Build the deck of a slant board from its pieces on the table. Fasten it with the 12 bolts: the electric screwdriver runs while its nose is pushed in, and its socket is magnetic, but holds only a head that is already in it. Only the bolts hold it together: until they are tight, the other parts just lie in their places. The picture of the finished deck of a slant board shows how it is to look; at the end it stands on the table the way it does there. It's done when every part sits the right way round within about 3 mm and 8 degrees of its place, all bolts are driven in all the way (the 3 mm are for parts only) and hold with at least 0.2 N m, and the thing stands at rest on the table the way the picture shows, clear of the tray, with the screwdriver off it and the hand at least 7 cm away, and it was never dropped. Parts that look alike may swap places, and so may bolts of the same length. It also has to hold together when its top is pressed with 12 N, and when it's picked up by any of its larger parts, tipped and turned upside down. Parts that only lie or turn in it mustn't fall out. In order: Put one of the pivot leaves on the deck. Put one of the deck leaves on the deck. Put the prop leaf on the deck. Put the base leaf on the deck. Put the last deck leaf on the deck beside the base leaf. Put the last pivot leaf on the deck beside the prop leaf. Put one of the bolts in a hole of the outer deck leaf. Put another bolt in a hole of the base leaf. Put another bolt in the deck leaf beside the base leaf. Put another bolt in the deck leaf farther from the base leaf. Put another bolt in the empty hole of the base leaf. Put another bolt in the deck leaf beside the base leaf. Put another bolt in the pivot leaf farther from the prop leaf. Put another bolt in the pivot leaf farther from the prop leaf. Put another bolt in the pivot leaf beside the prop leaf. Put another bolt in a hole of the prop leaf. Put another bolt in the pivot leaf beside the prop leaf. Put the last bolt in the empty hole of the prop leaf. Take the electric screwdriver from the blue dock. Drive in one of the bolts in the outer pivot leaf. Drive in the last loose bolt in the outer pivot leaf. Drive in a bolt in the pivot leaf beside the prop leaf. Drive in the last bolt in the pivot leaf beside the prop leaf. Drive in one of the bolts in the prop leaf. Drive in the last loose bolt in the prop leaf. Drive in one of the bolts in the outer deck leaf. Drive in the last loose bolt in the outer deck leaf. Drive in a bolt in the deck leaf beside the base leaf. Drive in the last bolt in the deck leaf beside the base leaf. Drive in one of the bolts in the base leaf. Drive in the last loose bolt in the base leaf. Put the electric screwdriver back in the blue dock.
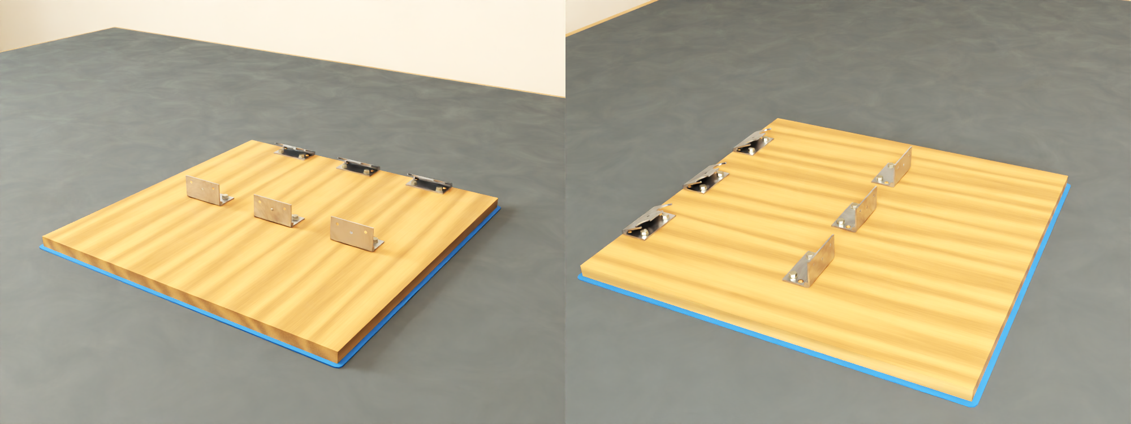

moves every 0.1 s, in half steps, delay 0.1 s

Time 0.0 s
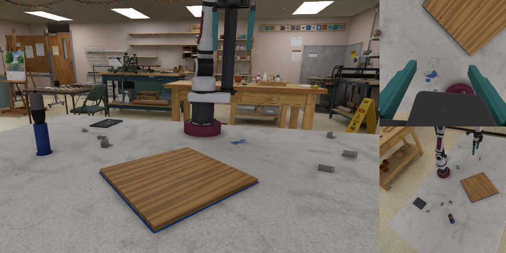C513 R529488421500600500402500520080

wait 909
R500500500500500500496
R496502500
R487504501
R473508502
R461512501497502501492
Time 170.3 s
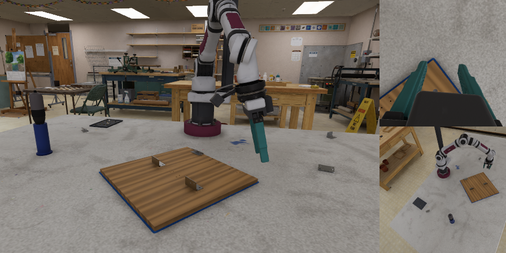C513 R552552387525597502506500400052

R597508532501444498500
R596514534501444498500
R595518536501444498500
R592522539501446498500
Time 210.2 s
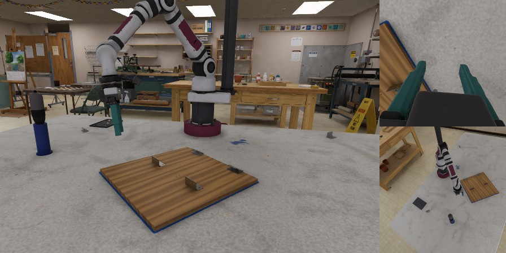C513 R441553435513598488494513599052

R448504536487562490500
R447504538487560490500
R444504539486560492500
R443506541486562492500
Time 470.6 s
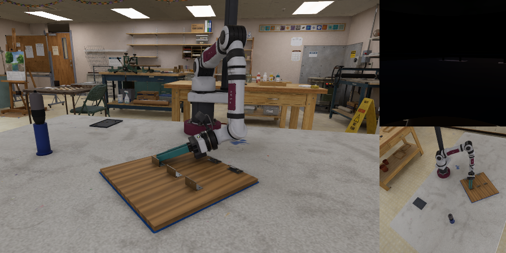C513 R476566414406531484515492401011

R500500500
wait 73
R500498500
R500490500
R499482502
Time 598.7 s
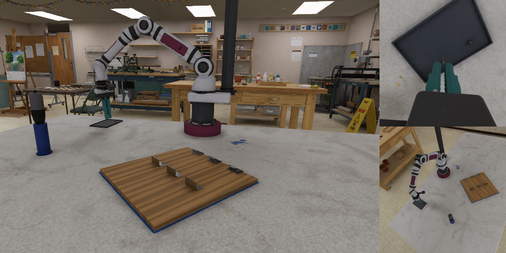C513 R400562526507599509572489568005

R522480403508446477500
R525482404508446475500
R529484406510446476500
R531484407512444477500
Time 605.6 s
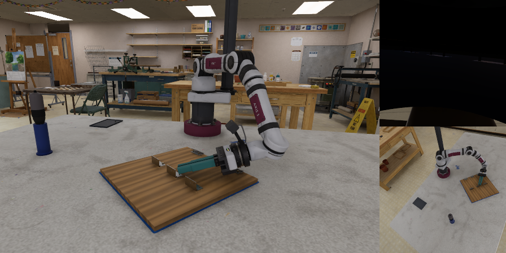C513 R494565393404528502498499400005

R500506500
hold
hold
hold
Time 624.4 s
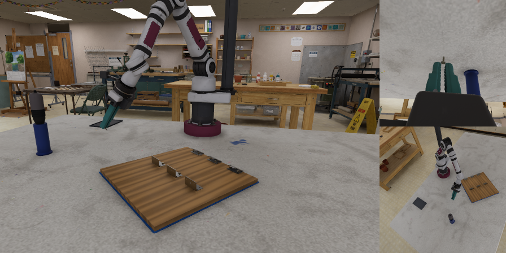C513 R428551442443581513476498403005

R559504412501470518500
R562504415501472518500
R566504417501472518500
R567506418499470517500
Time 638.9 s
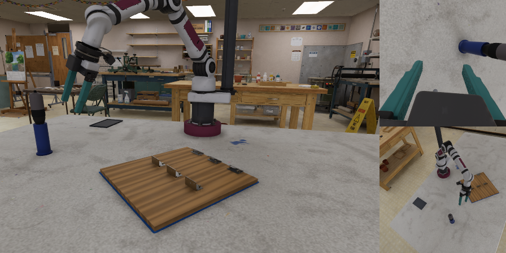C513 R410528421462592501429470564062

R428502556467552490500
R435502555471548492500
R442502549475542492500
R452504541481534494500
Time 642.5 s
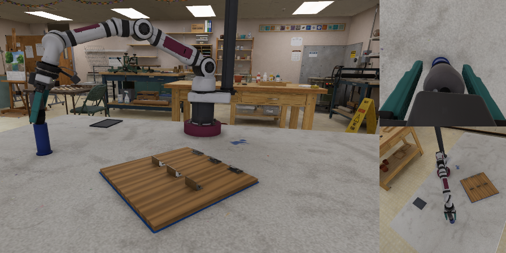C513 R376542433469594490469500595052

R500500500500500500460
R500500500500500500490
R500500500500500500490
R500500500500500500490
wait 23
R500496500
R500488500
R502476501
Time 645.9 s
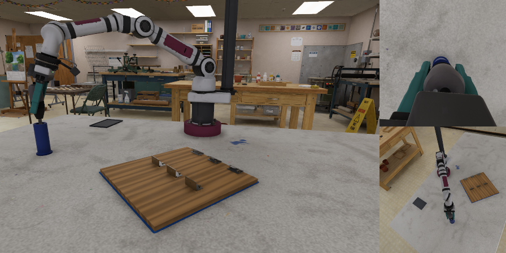C513 R376534433469594490469500595038

R501430503
R502432501
R502440501
R505452498501496498500
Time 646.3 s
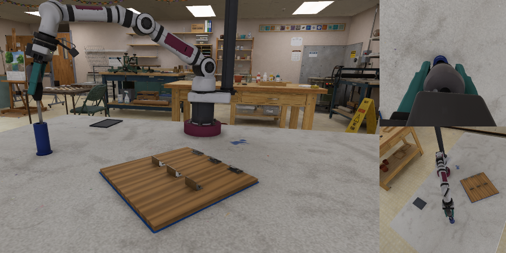C513 R377518434469594490469500595038

R512464492501490498500
R524478484503482497500
R542486477506472496500
R557488472506462496500
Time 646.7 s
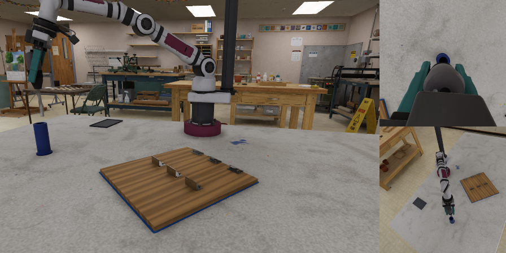C513 R381511431472595488459499591038

R573490466507452494500
R586492461508444492500
R595494460508438492500
R598498463507434494500
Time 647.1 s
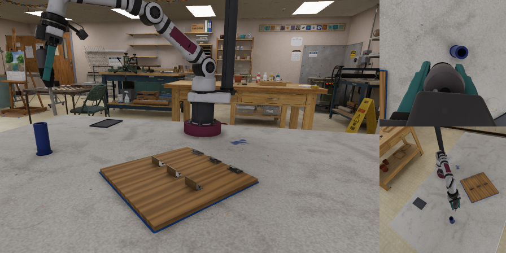C513 R398510423481597484428497569038

R598502468505434493500
R599504470504434495500
R600508475502434494500
R598512479501434494500
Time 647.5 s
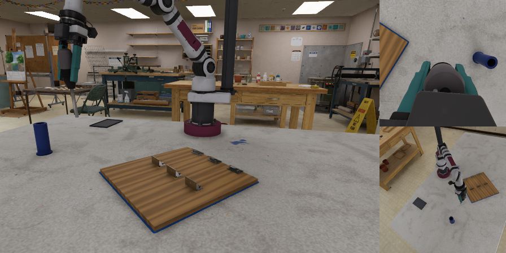C513 R419510416492598481403497525038

R597516480500434496500
R597518482500434496500
R597522487498434495500
R597528491496434494500
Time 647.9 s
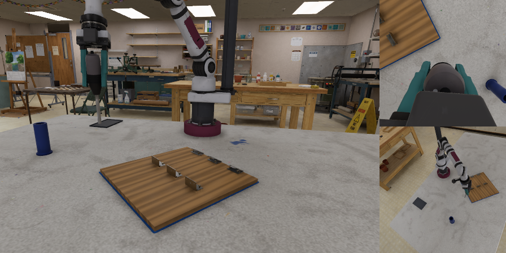C513 R438514412503598479402499482038

R595534492496436494500
R593538496496434494500
R591540500495436491500
R585542504495440491500
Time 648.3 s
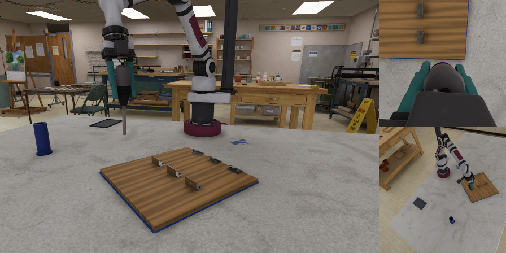C513 R461523410518597482426501433038

R574542505494448493500
R561538504494456493500
R545530506496468494500
R531524504498478495500
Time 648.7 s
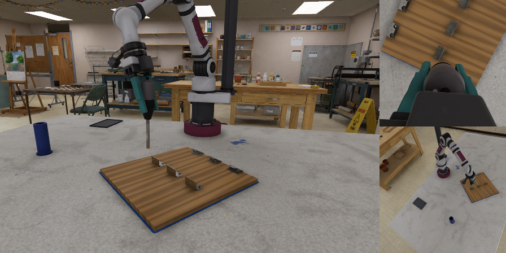C513 R476532411528595486456500410038

R516518503499488497500
R506514501
R500508500500498500500
R500504500
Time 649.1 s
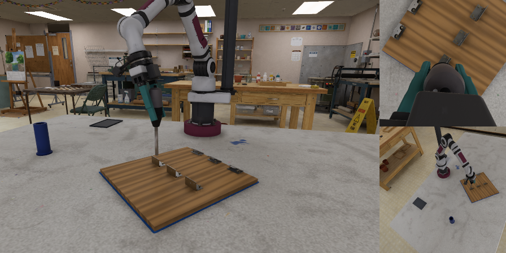C513 R480536412531594488463500407038

hold
R500500500
hold
hold
hold
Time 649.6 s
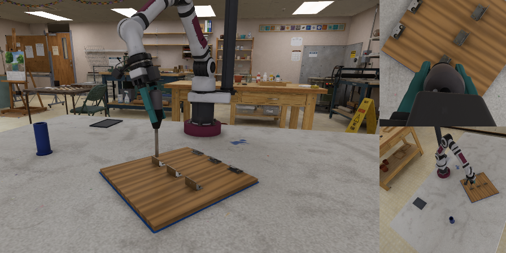C513 R479536412531594488463500407038

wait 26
R501500503
R502504505
R501504507
R499504506
R501504503
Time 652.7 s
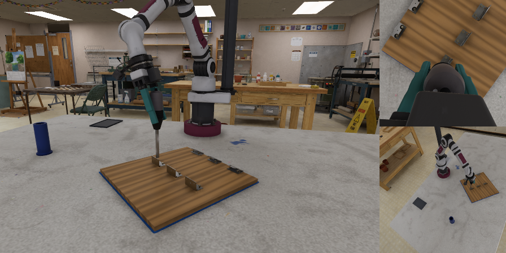C513 R480537413531594488463500407038

R502506501
R500506500
R499504502
hold
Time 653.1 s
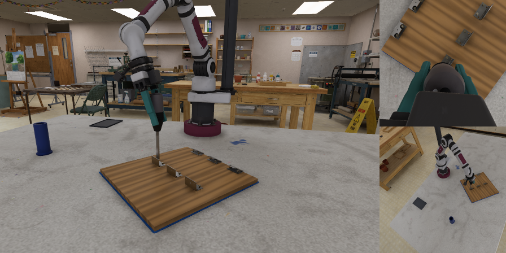C513 R480539413531594488463500407038

hold
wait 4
R500500500
R500506500
R500510500
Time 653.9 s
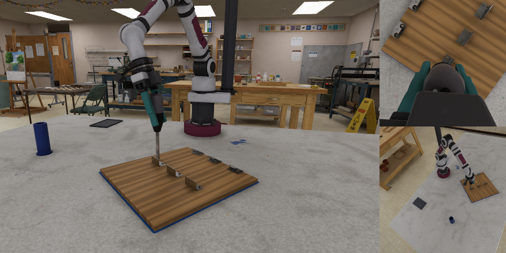C513 R480539413531594488463500407038

R500512500
hold
hold
hold
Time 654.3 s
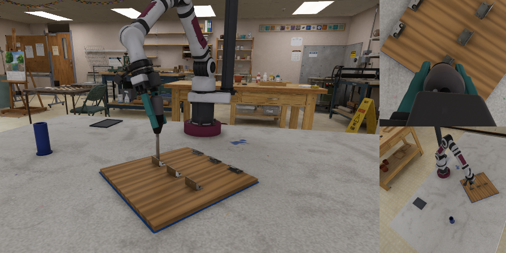C513 R480541413531594488463500407038

R500506500
hold
R500506500
R500506500
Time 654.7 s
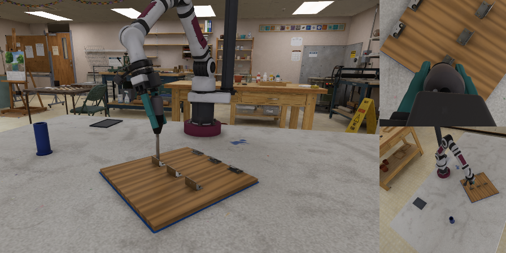C513 R480541413531594488463500407038

hold
R500508500
hold
hold
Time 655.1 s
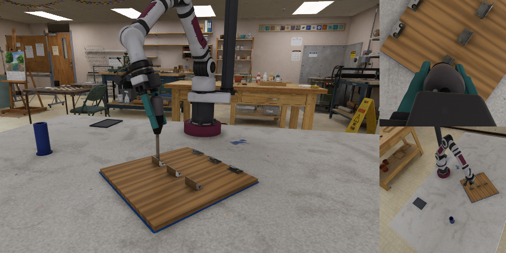C513 R480541413531594488463500407038

R500504500
hold
R500506500
hold
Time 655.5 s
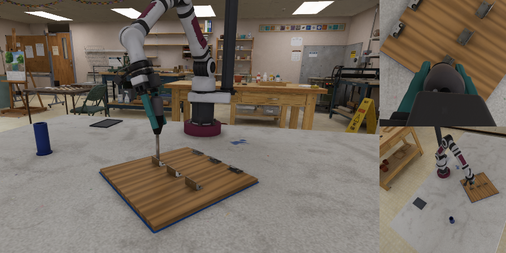C513 R480541413531594488463500407038

hold
hold
R500506500
hold
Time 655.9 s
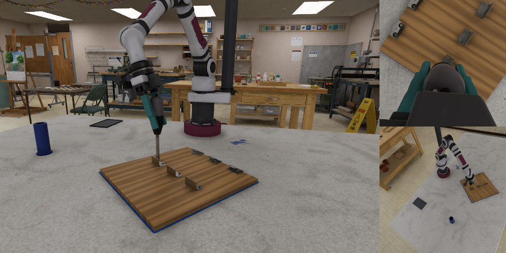C513 R480541413531594488463500407038

R500506500
hold
R500506500
R500508500
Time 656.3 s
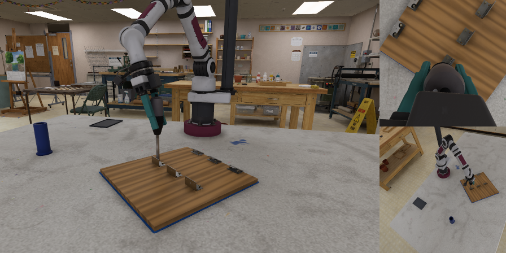C513 R480541413531594488463500407038

hold
hold
hold
hold
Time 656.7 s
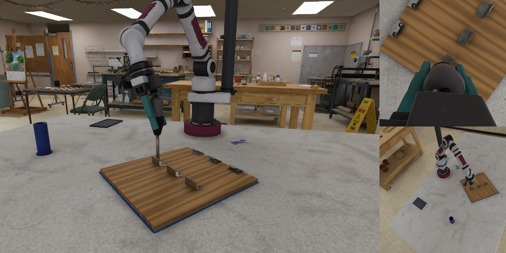C513 R480542413531594488463500407038

hold
hold
hold
hold
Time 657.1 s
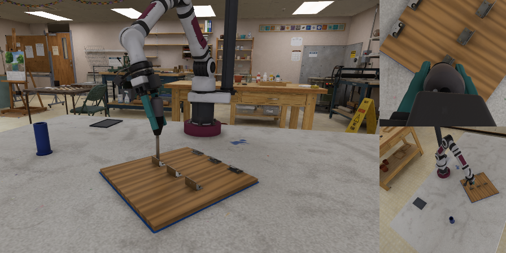C513 R480542413531594488463500407038

hold
hold
hold
hold
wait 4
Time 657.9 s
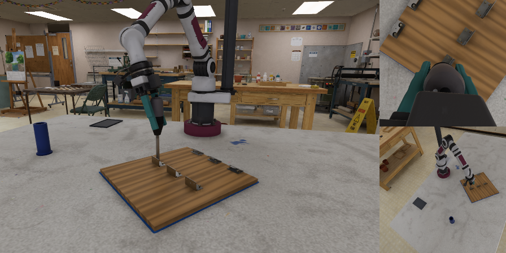C513 R480542413531594488463500407038

hold
hold
hold
hold
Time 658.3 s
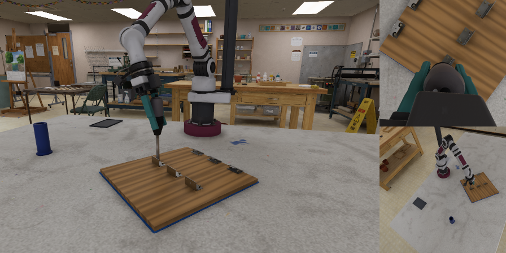C513 R480542413531594488463500407038

hold
hold
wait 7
R500504500
R500500500
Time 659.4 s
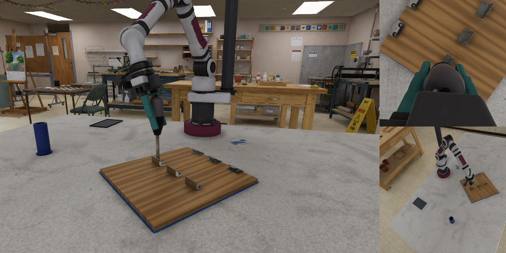C513 R480542413531594488463500407038

R500494500
R501486498
R504478495
R510472487
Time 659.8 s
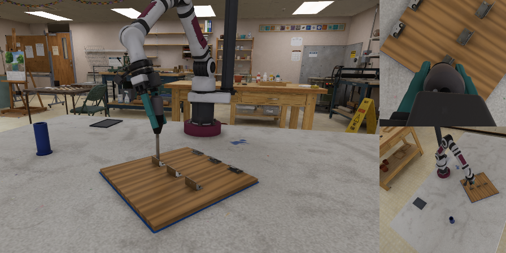C513 R480540413530595488463500407038

R513476479
R516486478
R514496482
R509504489498500499500
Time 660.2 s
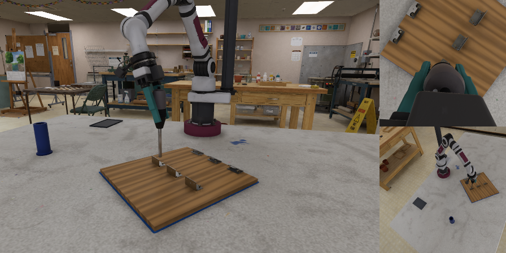C513 R483536409530595488463500407038

R504508495
R501508498
R500504500
hold
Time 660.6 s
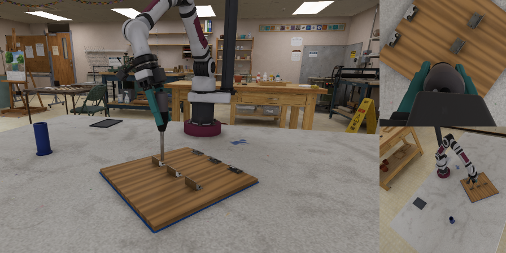C513 R484538408531594488463500407038

hold
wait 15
R500500500
R500502500
R502504501
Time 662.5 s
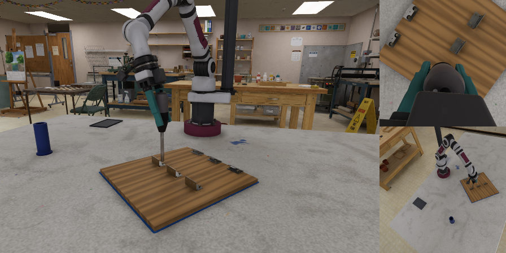C513 R484538408531594488463500407038

R500504500
R500504500
hold
R500502500
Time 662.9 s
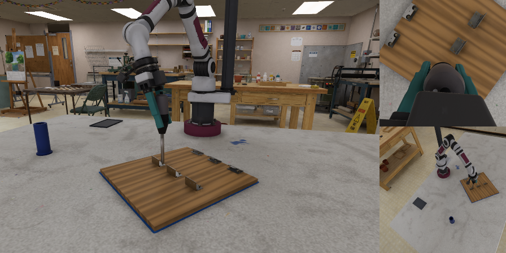C513 R484539408531594488463500407038

hold
hold
hold
hold
hold
